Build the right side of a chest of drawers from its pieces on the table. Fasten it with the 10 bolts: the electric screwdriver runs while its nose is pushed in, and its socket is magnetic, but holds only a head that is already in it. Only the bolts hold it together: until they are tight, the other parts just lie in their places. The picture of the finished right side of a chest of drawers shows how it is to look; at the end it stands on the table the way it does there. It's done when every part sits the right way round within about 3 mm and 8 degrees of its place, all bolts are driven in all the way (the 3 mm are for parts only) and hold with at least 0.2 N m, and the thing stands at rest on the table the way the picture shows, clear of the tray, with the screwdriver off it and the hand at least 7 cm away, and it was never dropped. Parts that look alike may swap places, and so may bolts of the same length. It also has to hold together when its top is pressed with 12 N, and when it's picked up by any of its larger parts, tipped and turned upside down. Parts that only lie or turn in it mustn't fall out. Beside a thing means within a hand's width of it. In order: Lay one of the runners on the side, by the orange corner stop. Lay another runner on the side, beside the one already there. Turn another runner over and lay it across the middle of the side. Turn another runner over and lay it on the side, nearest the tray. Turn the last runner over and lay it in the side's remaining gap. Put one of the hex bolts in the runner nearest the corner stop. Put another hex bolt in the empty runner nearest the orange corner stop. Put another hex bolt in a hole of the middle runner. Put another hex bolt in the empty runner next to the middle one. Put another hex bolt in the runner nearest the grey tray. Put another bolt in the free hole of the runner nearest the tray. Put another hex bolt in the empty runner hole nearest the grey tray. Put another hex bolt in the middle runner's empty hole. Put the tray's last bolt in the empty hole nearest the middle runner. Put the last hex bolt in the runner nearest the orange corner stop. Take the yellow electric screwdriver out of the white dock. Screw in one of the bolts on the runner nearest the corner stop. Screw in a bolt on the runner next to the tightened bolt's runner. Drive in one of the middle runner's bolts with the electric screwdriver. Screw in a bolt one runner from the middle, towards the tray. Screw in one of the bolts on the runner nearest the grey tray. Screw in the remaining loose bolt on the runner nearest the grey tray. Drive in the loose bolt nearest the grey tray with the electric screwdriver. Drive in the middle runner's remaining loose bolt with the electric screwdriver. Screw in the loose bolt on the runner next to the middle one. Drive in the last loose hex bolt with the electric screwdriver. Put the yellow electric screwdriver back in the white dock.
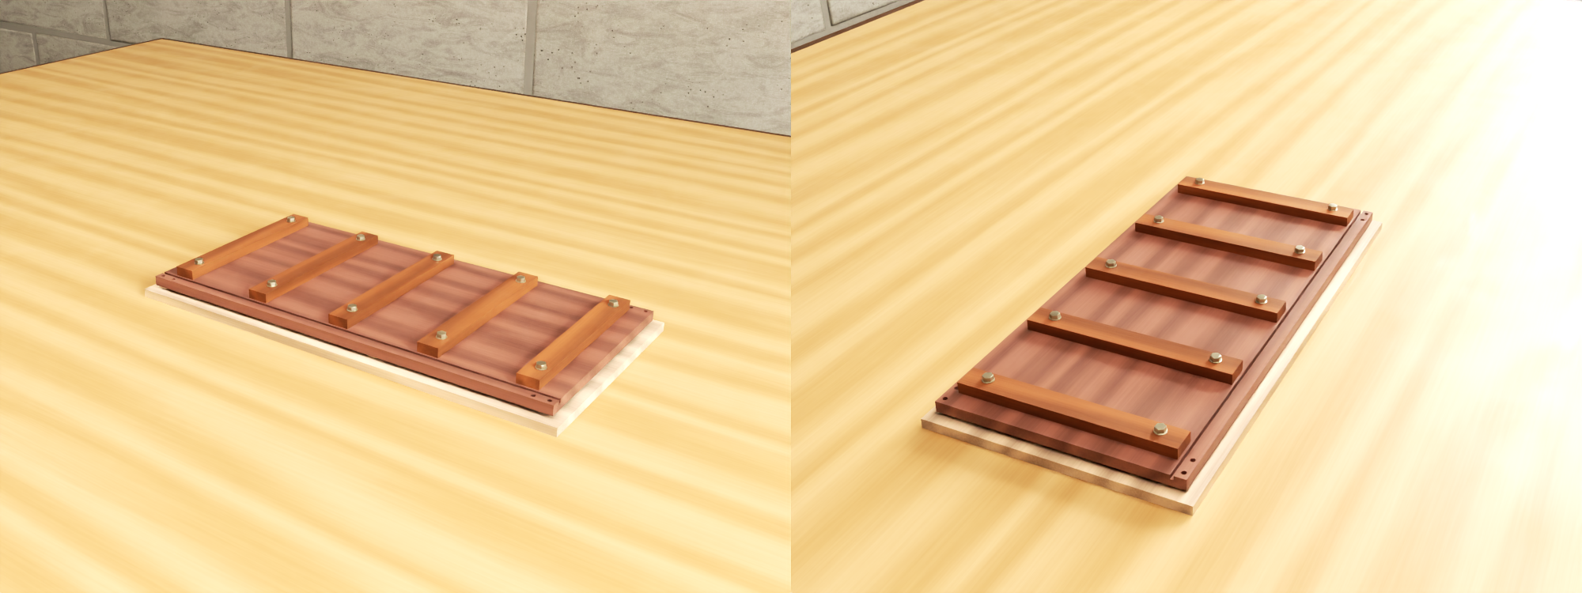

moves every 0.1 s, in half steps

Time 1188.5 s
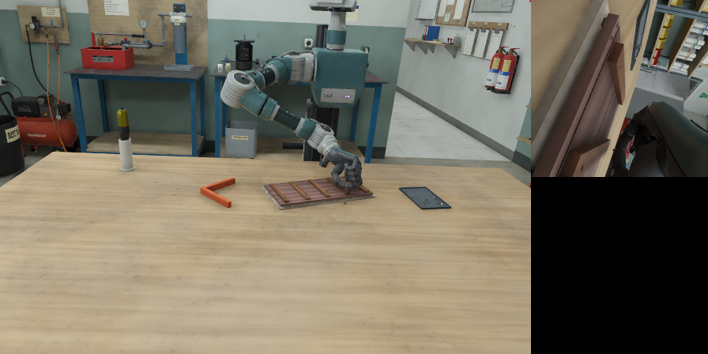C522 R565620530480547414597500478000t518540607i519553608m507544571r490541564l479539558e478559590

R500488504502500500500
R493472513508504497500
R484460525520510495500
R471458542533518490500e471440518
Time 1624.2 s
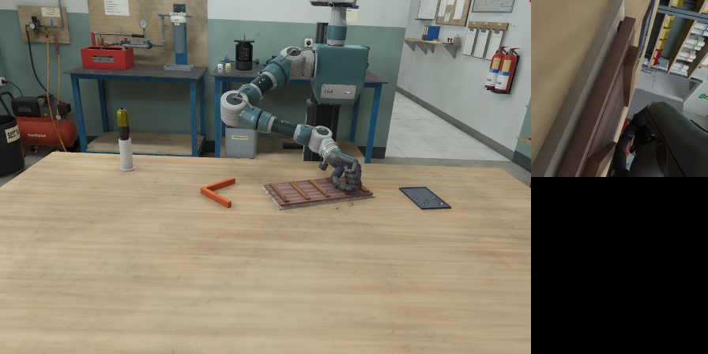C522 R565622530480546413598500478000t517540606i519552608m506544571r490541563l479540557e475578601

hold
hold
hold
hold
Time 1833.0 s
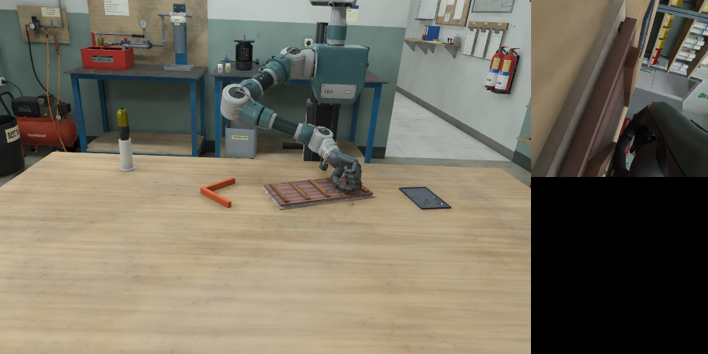C522 R565622530480546413597500477000t518539606i519551608m507544572r490541564l478539558e476572597

hold
hold
hold
hold
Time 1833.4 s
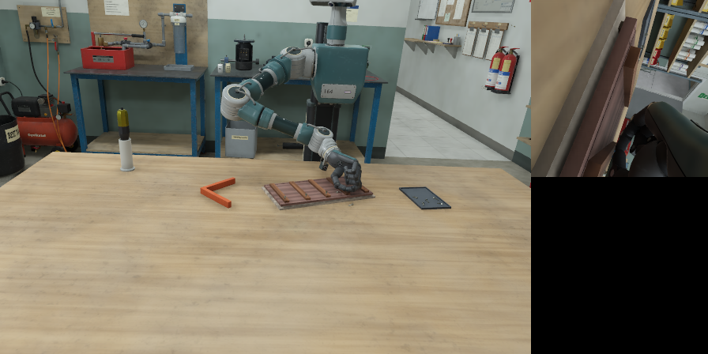C522 R565622530480546413597500477000t518540606i519551608m507544572r490541564l478539558e476572597

hold
hold
hold
hold
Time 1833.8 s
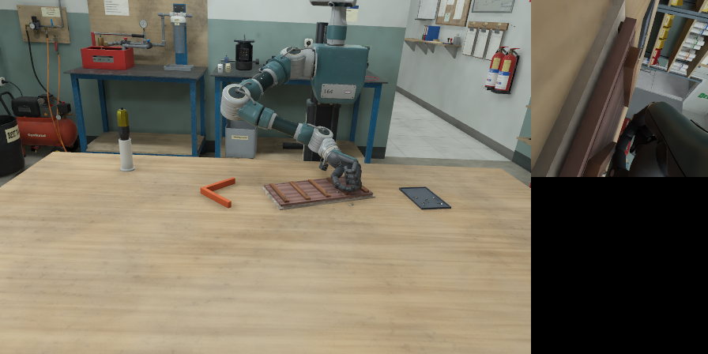C522 R565622530480546413597500477000t518540606i519551607m507543571r490541564l478539558e476572597

hold
hold
hold
hold
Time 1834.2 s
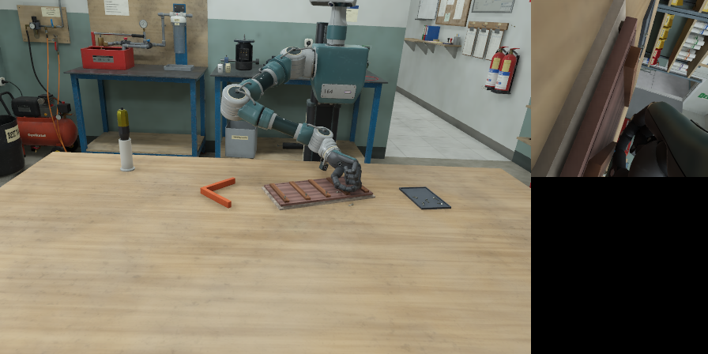C522 R565623530480546413597500477000t518540606i519551607m507543571r490541564l478539558e476572597

hold
hold
hold
hold
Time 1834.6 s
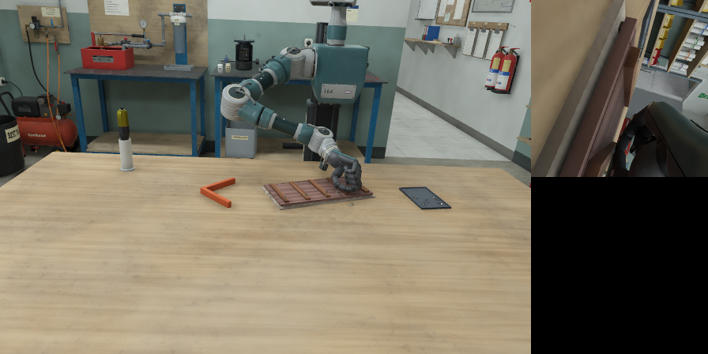C522 R565623530480546413597500477000t518539606i519551608m507544572r490541564l478539558e476572597

hold
hold
hold
hold
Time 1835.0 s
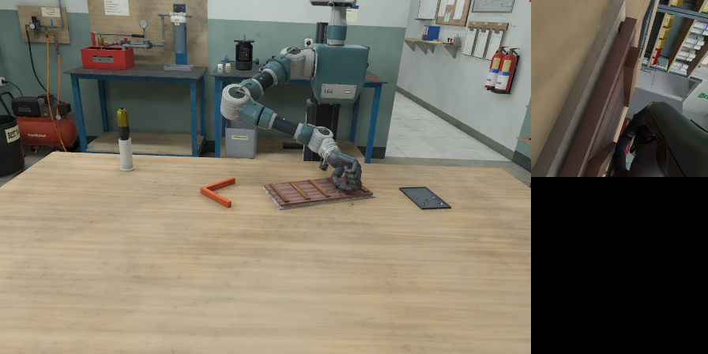C522 R565623530480546413597500477000t518540606i519551607m507543571r490541564l478539558e476572597

hold
hold
hold
hold
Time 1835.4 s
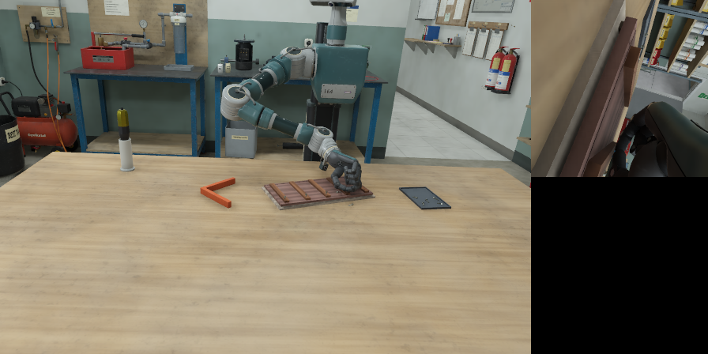C522 R565623530480546413597500477000t518540606i519551607m507543571r490541564l478539558e476572597

hold
hold
hold
hold
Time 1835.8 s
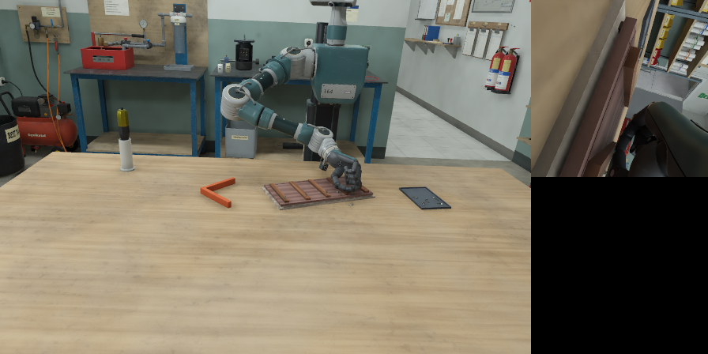C522 R565623530480546413597500477000t518540606i519551608m507544572r490541564l478539558e476572597

hold
hold
hold
hold
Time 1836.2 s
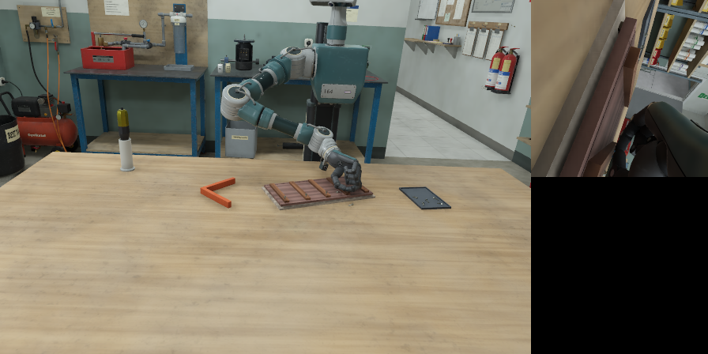C522 R565622530480546413597500477000t518539606i519551608m507544572r490541564l478539558e476572597

hold
hold
hold
hold
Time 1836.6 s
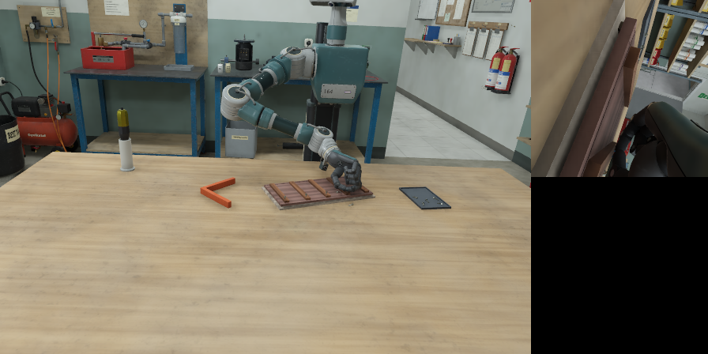C522 R565623530480546413597500477000t518540606i519551607m507543571r490541564l478539558e476572597

hold
hold
hold
hold
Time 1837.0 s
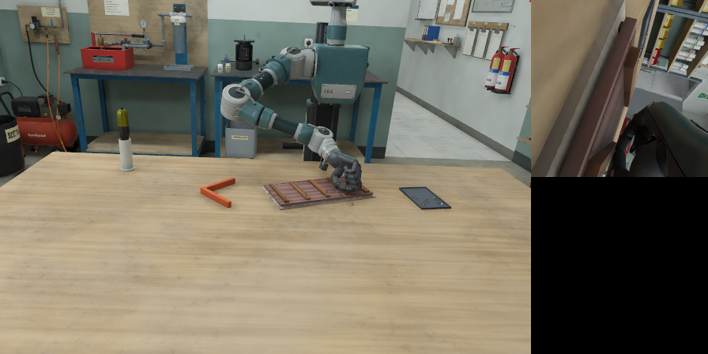C522 R565622530480546413597500477000t518540606i519551608m507543572r490541564l478539558e476572597

hold
hold
hold
hold
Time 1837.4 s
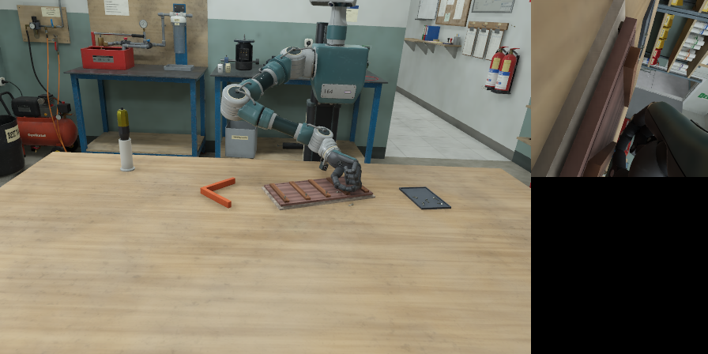C522 R565622530480546413597500477000t518539606i519551608m507544572r490541564l478539558e476572597

hold
hold
hold
hold
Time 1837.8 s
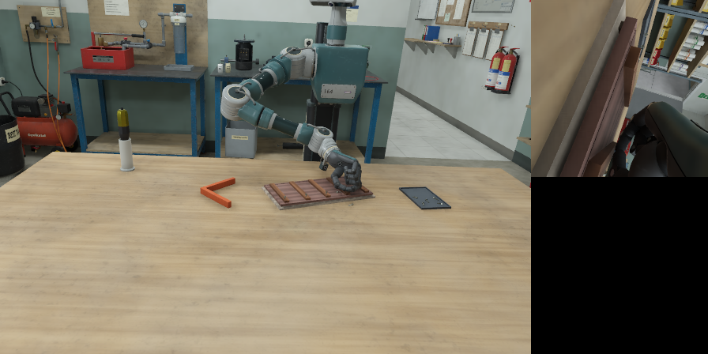C522 R565623530480546413597500477000t518540606i519551608m507543572r490541564l478539558e476572597

hold
hold
hold
hold
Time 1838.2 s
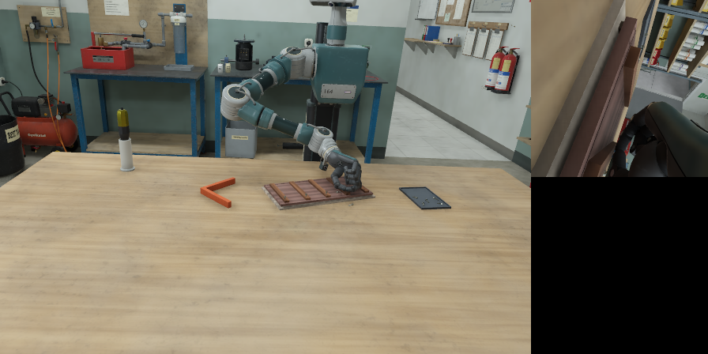C522 R565623530480546413597500477000t518540606i519551607m507543572r490541564l478539558e476572597

hold
hold
hold
hold
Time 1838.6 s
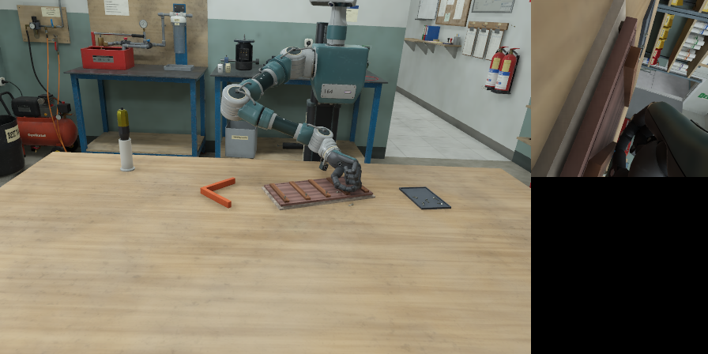C522 R565623530480546413597500477000t518540606i519551607m507543571r490541564l479539558e476572597

hold
hold
hold
hold
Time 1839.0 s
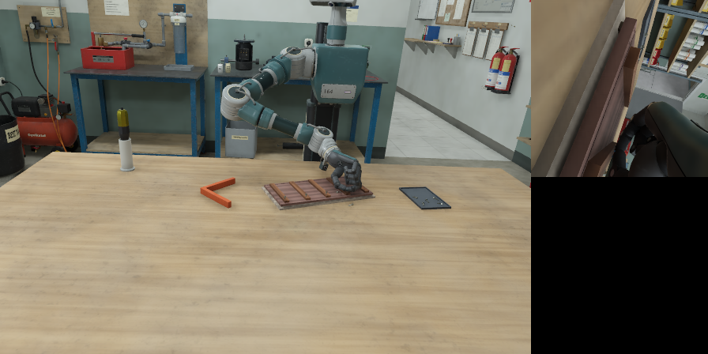C522 R565623530480546413597500477000t518539606i519551608m507544572r490541564l478539558e476572597

hold
hold
hold
hold
hold
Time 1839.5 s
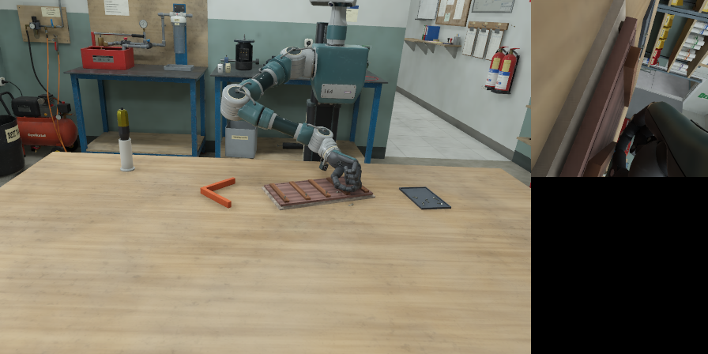C522 R565623530480546413597500477000t518540606i519551607m507543571r490541564l478539558e476572597

hold
hold
hold
hold
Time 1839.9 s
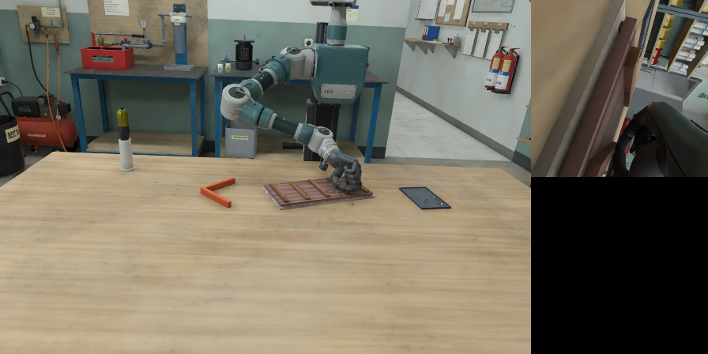C522 R565623530480546413597500477000t518540606i519551607m507543572r490541564l478539558e476572597

hold
hold
hold
hold
